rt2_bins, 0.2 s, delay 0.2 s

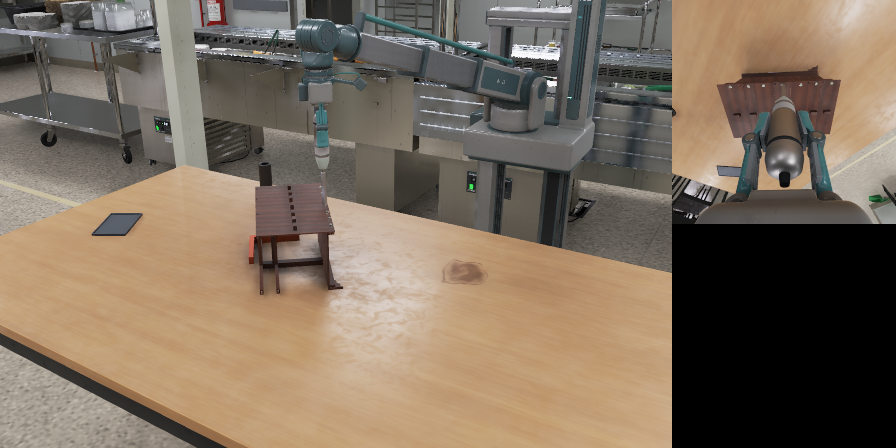R 922 -156 325, 1 2 -100, 77 64 2, 34. Base. Camera 2148 689 763, -76 -51 -40, -54 84 -3

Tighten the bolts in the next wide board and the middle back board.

0 128 128 128 128 128 128 255 128 128 128
